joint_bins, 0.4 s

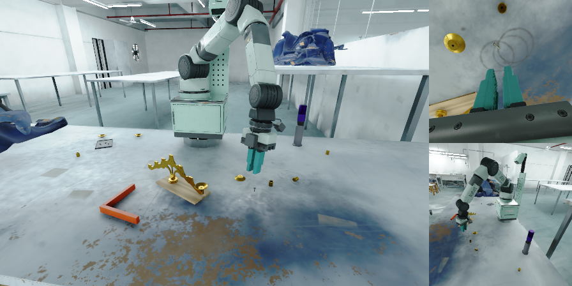R joints -49 55 -17 94 13 31 67, 440 264 90, 10 -8 -99, 63 78 0, 14. Camera 1032 231 401, -92 -14 -36, -15 99 0

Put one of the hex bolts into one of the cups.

75 144 88 143 108 96 153 38
